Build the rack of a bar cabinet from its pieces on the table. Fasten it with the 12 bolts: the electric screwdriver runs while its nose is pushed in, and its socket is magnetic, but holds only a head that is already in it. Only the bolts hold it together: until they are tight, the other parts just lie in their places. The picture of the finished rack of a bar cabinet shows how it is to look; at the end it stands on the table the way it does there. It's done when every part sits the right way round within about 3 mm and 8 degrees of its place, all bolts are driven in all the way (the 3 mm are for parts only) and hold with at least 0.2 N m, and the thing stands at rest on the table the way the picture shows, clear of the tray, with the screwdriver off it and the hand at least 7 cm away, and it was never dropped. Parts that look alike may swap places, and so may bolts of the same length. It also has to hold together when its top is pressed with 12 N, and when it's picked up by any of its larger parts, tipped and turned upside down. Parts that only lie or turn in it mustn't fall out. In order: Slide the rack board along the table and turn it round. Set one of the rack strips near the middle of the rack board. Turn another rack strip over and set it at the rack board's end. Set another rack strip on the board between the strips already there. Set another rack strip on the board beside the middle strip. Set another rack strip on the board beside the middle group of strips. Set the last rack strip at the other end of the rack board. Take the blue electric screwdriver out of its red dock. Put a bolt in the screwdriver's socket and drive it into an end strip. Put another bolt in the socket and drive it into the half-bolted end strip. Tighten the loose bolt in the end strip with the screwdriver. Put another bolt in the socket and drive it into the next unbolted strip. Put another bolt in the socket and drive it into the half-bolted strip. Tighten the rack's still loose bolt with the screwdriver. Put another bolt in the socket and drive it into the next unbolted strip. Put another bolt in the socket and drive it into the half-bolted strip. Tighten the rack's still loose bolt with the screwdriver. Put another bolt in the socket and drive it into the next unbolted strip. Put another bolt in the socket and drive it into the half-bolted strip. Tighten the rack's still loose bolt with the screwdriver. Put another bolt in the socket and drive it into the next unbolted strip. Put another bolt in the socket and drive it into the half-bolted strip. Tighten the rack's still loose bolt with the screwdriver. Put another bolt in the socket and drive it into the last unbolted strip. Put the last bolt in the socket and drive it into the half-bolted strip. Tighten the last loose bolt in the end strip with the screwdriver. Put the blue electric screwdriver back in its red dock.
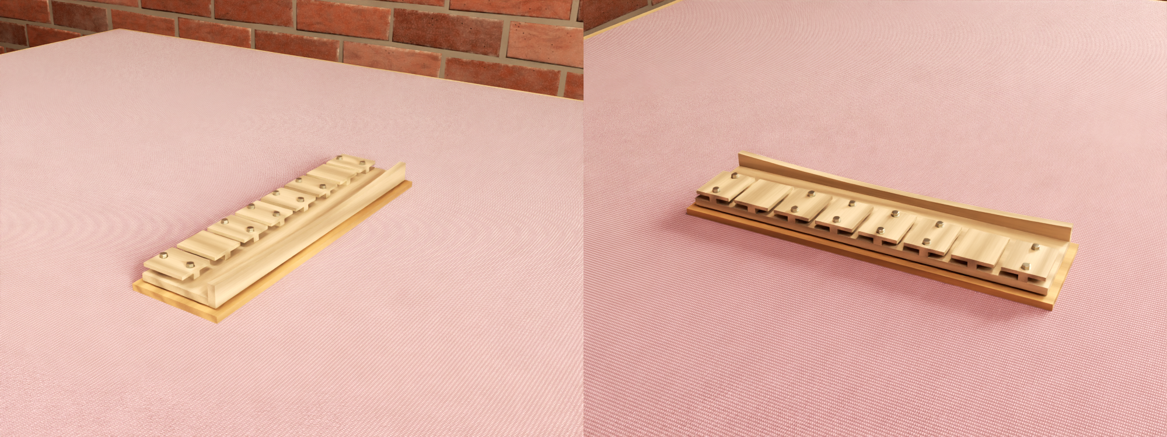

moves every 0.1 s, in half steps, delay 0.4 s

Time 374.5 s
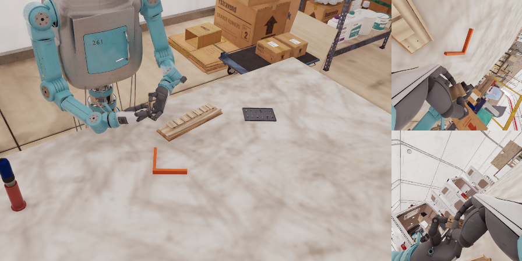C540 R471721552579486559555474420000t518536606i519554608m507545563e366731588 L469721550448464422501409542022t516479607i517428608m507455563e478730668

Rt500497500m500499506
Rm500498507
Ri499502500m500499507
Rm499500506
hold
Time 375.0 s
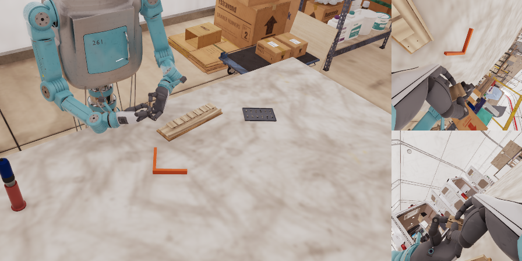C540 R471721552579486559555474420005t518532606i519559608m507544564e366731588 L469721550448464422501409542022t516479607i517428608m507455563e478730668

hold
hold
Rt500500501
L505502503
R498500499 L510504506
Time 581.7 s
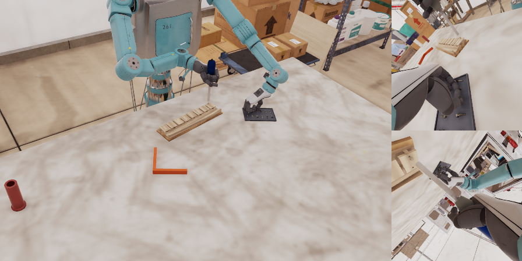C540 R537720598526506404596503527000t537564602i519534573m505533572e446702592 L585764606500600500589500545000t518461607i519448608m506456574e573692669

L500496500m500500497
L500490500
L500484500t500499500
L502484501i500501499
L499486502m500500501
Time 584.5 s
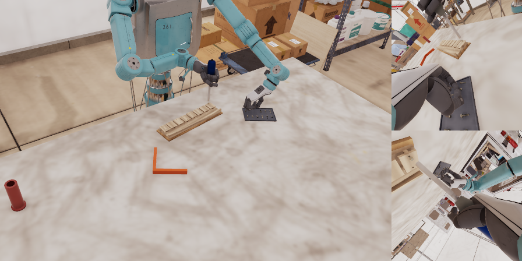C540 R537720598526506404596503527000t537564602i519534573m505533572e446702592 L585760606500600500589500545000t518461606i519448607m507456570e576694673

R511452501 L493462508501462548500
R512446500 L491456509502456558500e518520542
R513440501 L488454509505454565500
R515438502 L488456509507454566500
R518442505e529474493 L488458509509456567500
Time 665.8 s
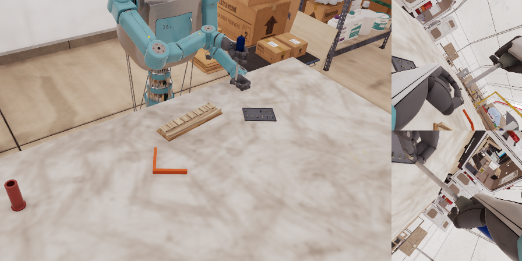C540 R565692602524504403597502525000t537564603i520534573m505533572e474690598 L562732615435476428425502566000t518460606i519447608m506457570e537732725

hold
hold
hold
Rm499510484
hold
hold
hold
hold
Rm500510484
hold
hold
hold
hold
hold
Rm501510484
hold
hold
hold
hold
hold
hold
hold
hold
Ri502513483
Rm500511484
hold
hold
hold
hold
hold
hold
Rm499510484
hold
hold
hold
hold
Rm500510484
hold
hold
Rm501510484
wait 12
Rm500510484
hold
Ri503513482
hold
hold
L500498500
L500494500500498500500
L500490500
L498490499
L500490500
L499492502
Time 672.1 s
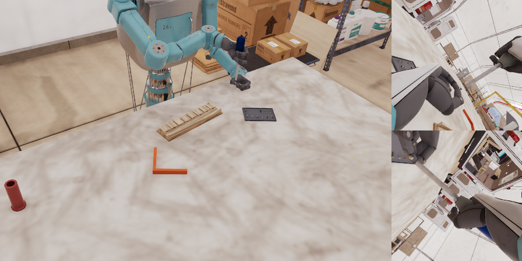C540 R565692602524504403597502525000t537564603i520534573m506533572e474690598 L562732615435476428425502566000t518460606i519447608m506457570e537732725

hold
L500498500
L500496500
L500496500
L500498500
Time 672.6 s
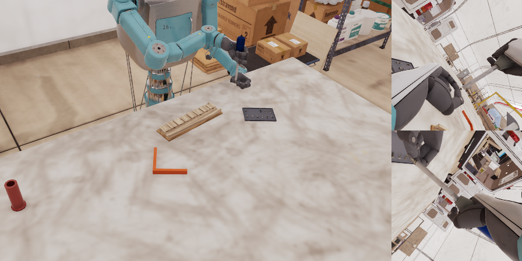C540 R565692602524504403597502525000t537564603i520534573m506533572e474690598 L561729615436476427425502566000t518460606i519447608m506457570e537732726

L500498500
L500496500
hold
hold
L500498500
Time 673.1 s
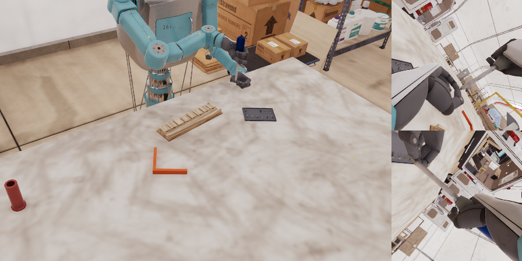C540 R565692602524504403597502525000t537564603i520534573m506533572e474690598 L561729615436476427425502566000t518460606i519447608m506457570e537732726

hold
L500502500
L500506500
Rm499510484 L499508502
L499510502
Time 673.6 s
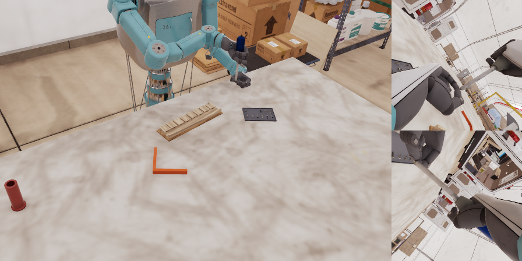C540 R565692602524505403597502525000t537564603i519534573m506533572e474690598 L561728615436476427425502566000t518460606i519447608m506457570e537732726

L500512500
L501510498
L500506500
Rm500510484 L500506500
hold
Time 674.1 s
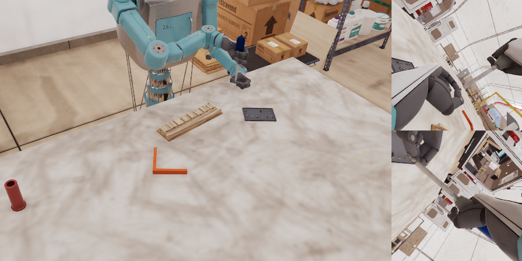C540 R565692602524504403597502525000t537564603i519534573m505533572e474690598 L561730615436476427425502566000t518460606i519447608m506457570e536732726

L500500500
hold
hold
Rm501510484
hold
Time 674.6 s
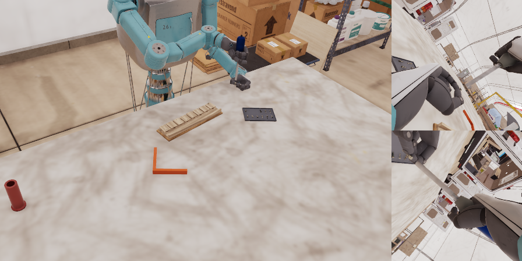C540 R565692602524504403597502525000t537564603i519534573m505533572e474690598 L562732615436476427425502566000t518460606i519447608m506457570e536732725

hold
hold
hold
hold
hold
hold
hold
Ri502513483
Rm500510484
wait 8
Rm499510484
hold
R497498498
R491496495
R483492489
R476486482m500510484e479488479
R465482476
R458480472
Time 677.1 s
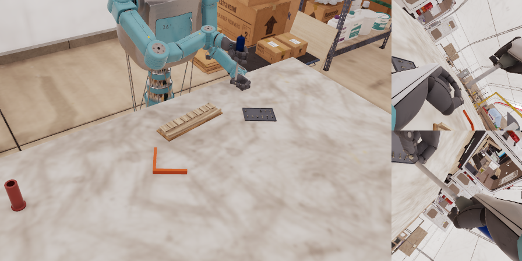C540 R565692602524504403597502525000t537564603i519534573m505533572e474690598 L562732615436476427425502566000t518460606i519447608m506457570e536732725

R458482472m501510484
R463484475
R472486480
R483490486
R490494492
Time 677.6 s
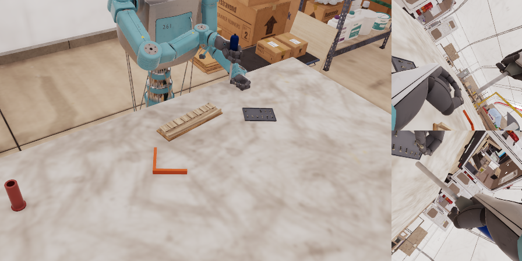C540 R556688596525505403597502525000t537564603i519534573m505533572e467688592 L562732615436476427425502566000t518460606i519447608m506457570e536731725

R495496497
hold
Ri503513482
hold
hold
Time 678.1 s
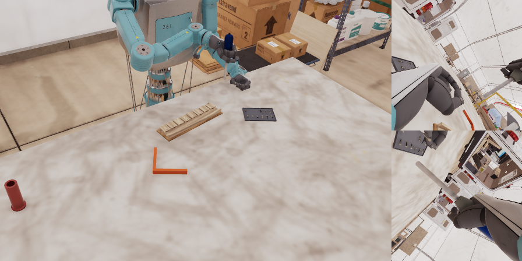C540 R551686592525505403597502525000t537564603i519534573m506533572e461687588 L562732615436476427425502566000t518460606i519447608m506457570e536732725

hold
hold
hold
hold
hold
Rm500511484
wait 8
Rm499510484
hold
hold
hold
hold
hold
Rm500510484
hold
hold
hold
hold
Rm501511484
Ri502513483
hold
hold
hold
hold
hold
L499500502501502498500
L503502504503506490500
L505502507506514481500
Rm500510484 L507506508512524470500e577486518
Re504494497 L508510511519530458500
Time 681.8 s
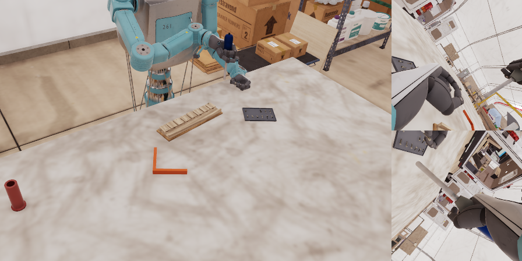C540 R551686592524504403597502525000t537564603i519534573m506533572e460687588 L562732615436476427425502566000t518460606i519447608m506457570e536732725

L509516512526534446500
L507520513529534439500
L505526512531530435500
L501528510532522433500
L500530509536514431500
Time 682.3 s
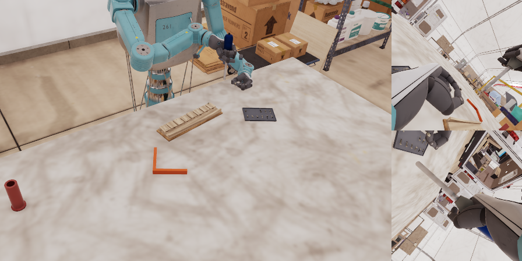C540 R551686592524504403597502524000t537564603i519534573m506533572e461686588 L562734617422498437437510577000t518460606i519447608m506457570e550729728

L496532511538508432500
L496534511536500435500
Ri503513483 L496536511535492437500
L496536511537482438500
L499536511537472441500
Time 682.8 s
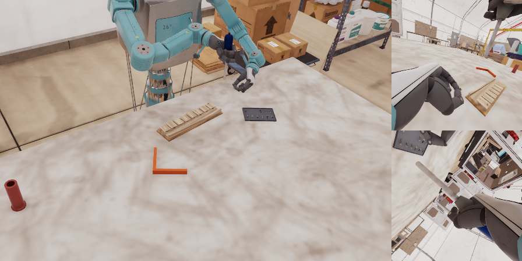C540 R551686592524504403597502524000t537564603i519534573m506533572e461686588 L563744621428560465465512593000t518460606i519448608m506457570e575716731

L501538507531466448500
L497538505523468458500
L497536505516476470500
L498530503511484481500
L499524502508492490500
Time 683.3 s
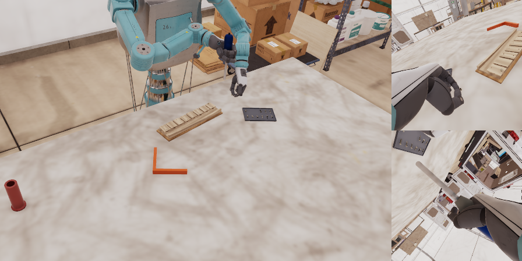C540 R551686592524504403597502524000t537564603i520534573m506533572e461686588 L564755626475596489459500591000t518460606i519448608m506457570e576716726

Rm499510484 L499520502
L500512500
L499506502500500500500
hold
hold
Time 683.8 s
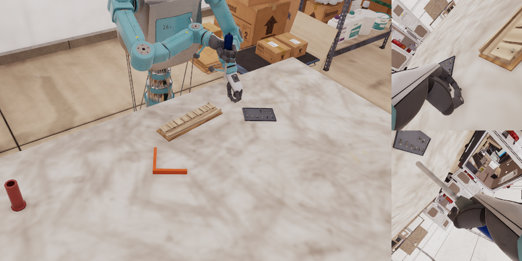C540 R551686592524505403597502524000t537564603i520534573m506533572e461686588 L564763627500600500442500582000t518460606i519448608m506457570e567722719

hold
Rm500510484
hold
hold
hold
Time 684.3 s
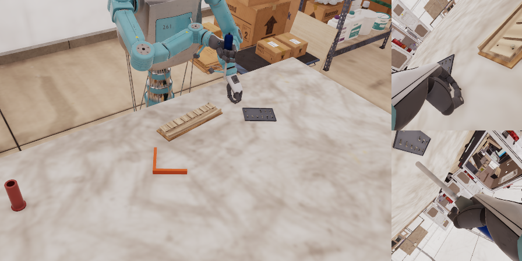C540 R551686592524504403597502525000t537564603i520534573m505533572e461686588 L565765627500600500442500581000t518460606i519448608m506457570e566722719

Ri502513482m501511484
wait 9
Rm500510484
hold
hold
hold
hold
hold
hold
hold
Ri503513482
hold
hold
hold
hold
hold
hold
Lt500499500i500501500
Rm499511484 Lt500499500i500501500
Lt500501500i500499500
Lt500502500i500498500
Lt500503500i500497500
Lt500503500i499497500
Rm500510484 Li499497500
hold
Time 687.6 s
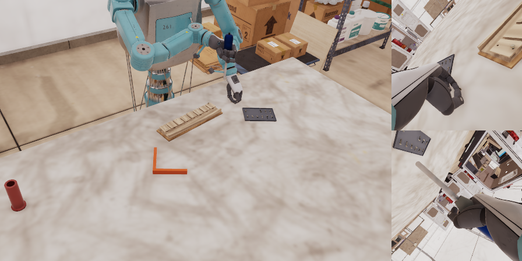C540 R551686592524504403597502525000t537564603i519534573m505533572e461686588 L565765627500600500442500581000t518460606i519447608m506457570e566722719

hold
Li500499500
Rm501511484
hold
hold
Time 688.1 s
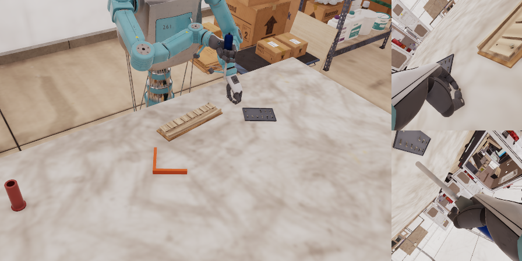C540 R551686592524504403597502525000t537564603i520534573m505533572e461686588 L564765627500600501442500581000t517464606i518443608m506457570e566722719

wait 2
L500496500
L500488500
L501476498m500500502
L502468501i500499500
Rm500511484 L505462507m500500502
L508462511m500500502
L508470514m500500502
L507480513m500500502
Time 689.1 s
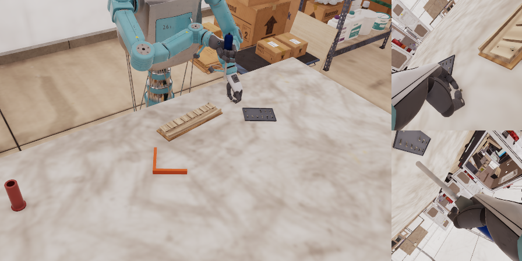C540 R551686592524504403597502525000t537564603i520534573m506533572e461686588 L564762627500600501442500581000t517464606i519443608m506457570e567722718

hold
L502500505
L501502503
Ri502513482m499510484
hold
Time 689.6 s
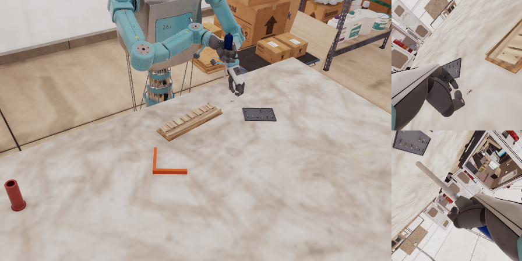C540 R551686592524504403597502525000t537564603i520534573m506533572e461686588 L566754630500600501442500581000t517464606i519442608m506457573e570721720

hold
hold
hold
hold
Rm500511484
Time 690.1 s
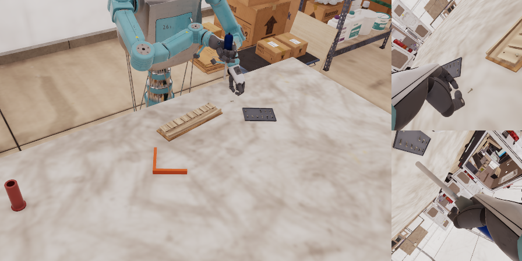C540 R551686592524504403597502524000t537564603i519534573m505533572e461686588 L566754630500600501442499581000t517464606i519442608m506457574e570720720

hold
hold
Rm501510484
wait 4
L498504499
L497512496
L496522495
L495528493
L495532493498502499500
L495532493
L496526495
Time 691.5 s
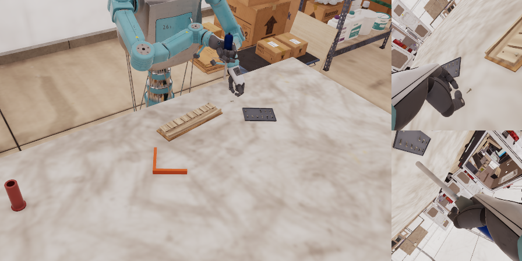C540 R551686592524504403597502524000t537564603i519534573m506533572e461686588 L566756630500600501442499581000t517464606i519442608m506457574e569721720

Ri503513483 L499518497
L500512500
L500510500
L500506500
Rm500511484
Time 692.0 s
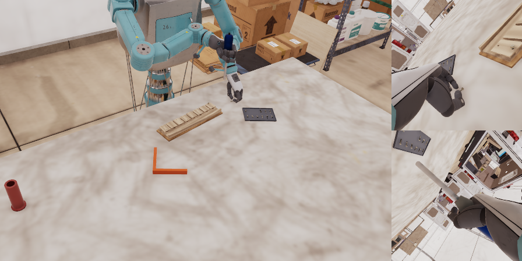C540 R551686592524505403597502524000t537564603i519534573m506533572e461686588 L565763628501600500443500582000t517464606i519442608m506457574e567722720

L502502501
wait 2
Li499500501
Lt500501500
hold
Lt500499500i500502501
Lt500496500i500505500
hold
Lt500496500i501505500
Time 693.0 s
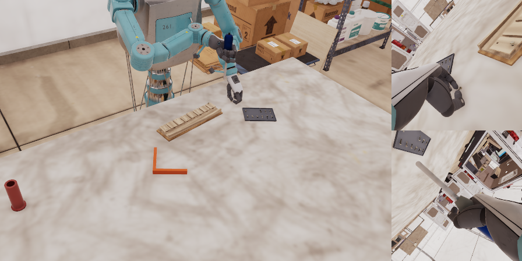C540 R551686592524504403597502524000t537564603i520534573m506533572e461686588 L565765628501600500443500582000t517464606i518442608m506457574e566723720

Rm499511484 Lt500497500
Lt500497500i500503500
Lt500499499i500502499
Lt501498498i501503498m500500497
Li501503498
Lt501496498i501504498m500500497
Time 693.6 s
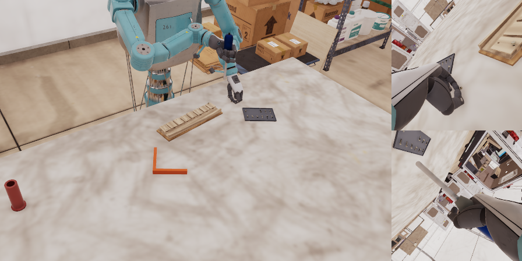C540 R551686592524504403597502525000t537564603i520534573m505533572e461686588 L565765628501600500443501582000t518460607i519447608m506457574e566722720

Lt500496498m500500497
Rm500510484 Lm500500497
Lm500500497
Lt500497498m500500497
Ri502513482m501511484 L498500499i500503499m500499498
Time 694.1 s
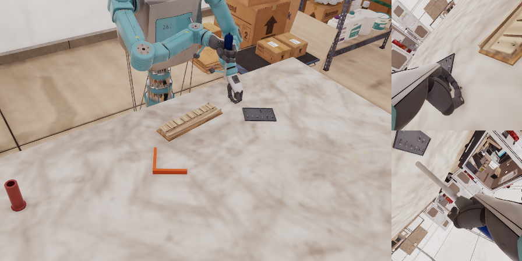C540 R551686592524504403597502525000t537564603i520534573m505533572e461686588 L565765628501600500443500582000t518461606i520447608m507457571e566722720

L498498499t500498499
L498492499i500502499m500500501
L498484499
L500482500m500500502
L499486502
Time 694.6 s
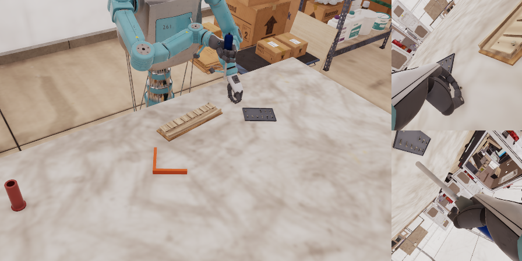C540 R551686592524504403597502525000t537564603i519534573m505533572e461686588 L565765628501600500443500582000t518461606i520447608m507456567e566722720

L499492502
L500496500m500500501
hold
Lm500500501
hold
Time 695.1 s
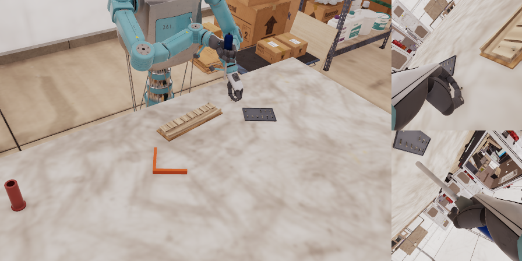C540 R551686592524504403597502525000t537564603i519534573m506533572e461686588 L565762628501600500443500582000t518460606i519448608m507456568e567722720

Rm500510484
Lm500500501
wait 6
Ri503513482
hold
Lt500499499
hold
hold
R502498501 L500496500502502505500
R501496503 L501490498502504513500
R503492506 L505482496503508524500e529482498
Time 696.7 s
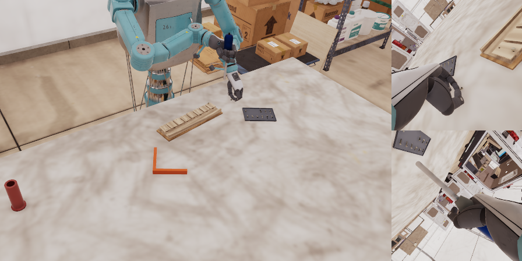C540 R551686592524504403597502525000t537564603i520534573m506533572e461686588 L565761628501600500443500582000t518460606i519448608m507456570e567722720

R504488509m499511484 L506474494502512538500
R508484511 L505466491500516553500
R507482516 L504460489496518562500
R508484518 L506456490489516565500
R508486518503498499500 L505456491481512567500
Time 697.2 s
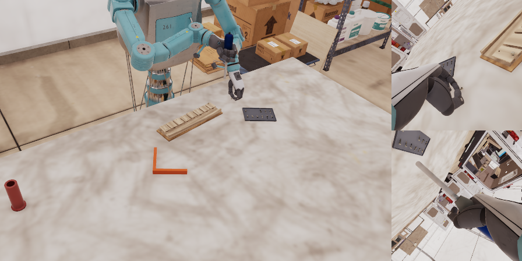C540 R551685593524504403597502525000t537564603i520534573m506533572e461686588 L565759628491600502446494584000t518461606i519448608m507456570e570720719

R510490519503496499500m500511484 L505458491475506566500
R511494522500496500500 L504460493470500563500
R510496524500496500500 L501462494466494561500
R510494524502494501500 L500464496463488559500
R510494524502494501500m501511484 L498468495462480557500
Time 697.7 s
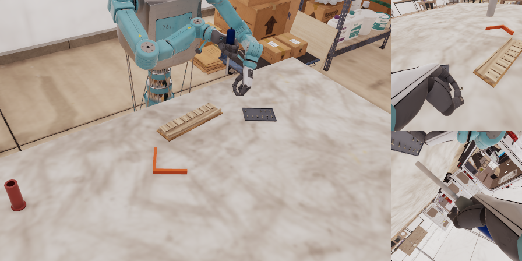C540 R553681597525505403597502525000t537564603i519534573m505533572e466685590 L564749625442581500467476592000t518460606i519448608m507456570e577715719

R510494524502494501500 L498472492461474554500
R510494524502494501500 L492480489460470551500
R511492522 L488488484462464548500
R510492519503496499500 L486496483468462542500
R508494518503496499500e511490504 L486502483473466536500e413524488
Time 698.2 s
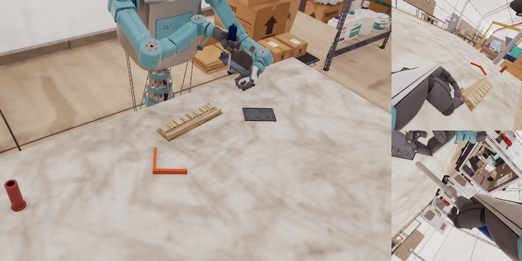C540 R556680603529505405596502530000t537564603i520534573m505533572e469684592 L564737623410535475470491595000t518460606i519448608m507456570e569721723

R506496515502496501500 L488506484480472528500e440514489
R506496510 L492506486488480518500
L495504493494490510500
Lt500499500
Rm500511484
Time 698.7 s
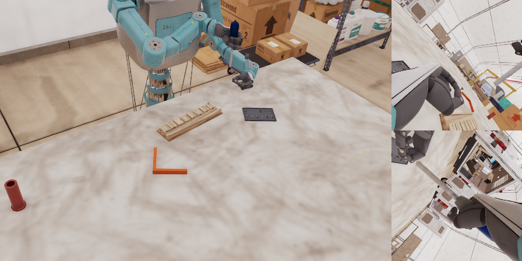C540 R559679609533505406594502533000t537564603i520534573m506533572e472684594 L562732617418486444443503582000t518460606i519448608m507456570e546730721

hold
hold
hold
hold
hold
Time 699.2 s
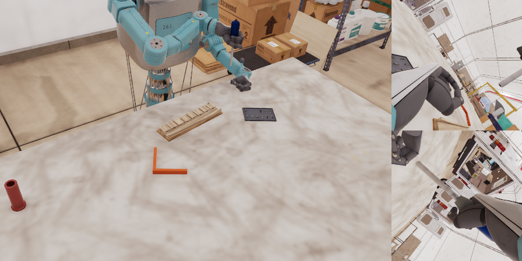C540 R560678610534505406594502534000t537564603i520534573m506533572e473683594 L561732615426476438435502576000t518460606i519448608m507456570e540731720

hold
Ri502513482m499511484
hold
hold
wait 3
Rm500510484
